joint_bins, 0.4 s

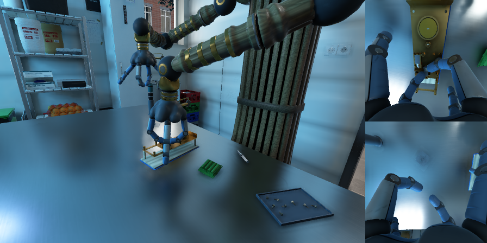R joints 71 67 -98 118 66 -94 5, 560 -336 238, 0 0 -100, 73 68 0, 30, tips 0 -25 163, 146 0 158, 0 24 163, -146 0 158. L joints 25 65 -109 86 67 -66 35, 630 -2 55, -1 -10 -99, -83 56 -5, 13, tips 0 17 164, 116 0 177, 0 -16 163, -116 0 177. Torso joints 474. Base. Camera 945 519 345, -57 -76 -32, -80 60 1

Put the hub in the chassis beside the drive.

128 128 128 128 128 128 128 39 128 128 128 128 128 128 128 128 128 128 128 128 128 128 128 128 128 128 128 27 128 132 129 128 128 128 128 123 129 128 128 128 128 128 128 128
